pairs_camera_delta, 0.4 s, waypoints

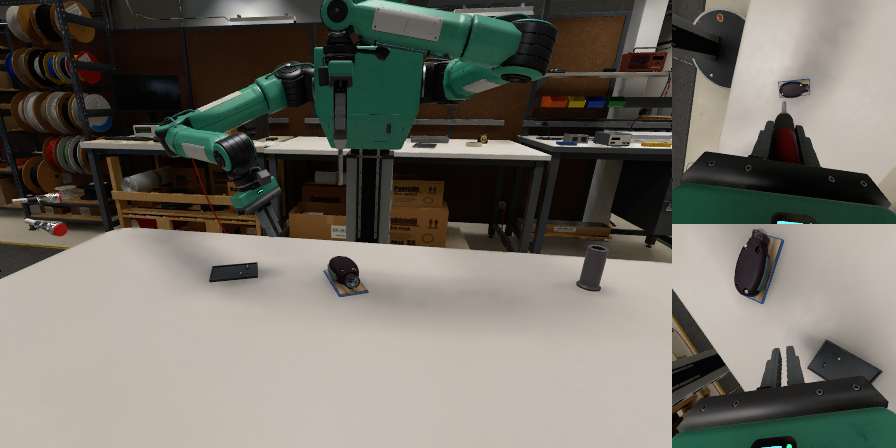R -154 16 878, 36 86 36, -61 51 -61, 8. L 9 -220 780, 0 94 33, 2 33 -94, 30. Base. Camera 1170, 0 -95 -33

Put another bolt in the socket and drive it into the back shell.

R: position x=-74 y=+11 z=+41 rotation rx=+2.7 ry=+16.5 rz=+24.5 grip=+1 | L: position x=+0 y=-1 z=+0 grip=-30 | base forward=+0 left=+0 turn_left=+0.0
